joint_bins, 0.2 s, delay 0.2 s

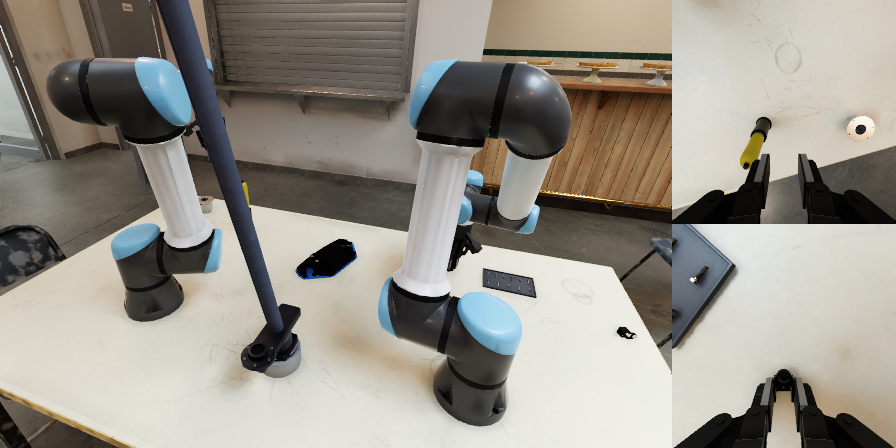R joints -9 11 130 141 90 -50, 505 -353 37, 0 1 -100, -65 76 0, 18. L joints -26 -14 109 95 90 -44, 471 471 302, 1 0 -100, 32 95 0, 26. Camera -506 -309 682, 83 28 -48, 33 -94 1

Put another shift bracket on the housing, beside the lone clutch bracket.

128 123 126 120 128 128 0 128 128 128 128 128 128 78
